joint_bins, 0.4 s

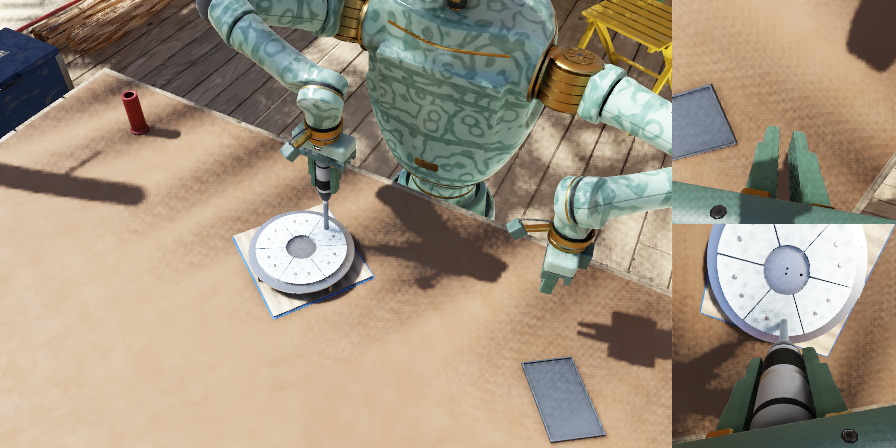R joints 130 29 -108 113 136 -92 105, 460 -96 173, 0 1 -100, 1 -100 -1, 33. L joints 109 76 -93 123 -124 111 -71, 432 350 122, 0 1 -100, -99 -15 0, 10. Torso joints 203. Base. Camera 1157 339 976, -57 -34 -75, -51 86 0

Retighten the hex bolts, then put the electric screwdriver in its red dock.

133 131 129 128 135 123 126 52 128 128 128 128 128 128 128 24 128 128 128 128
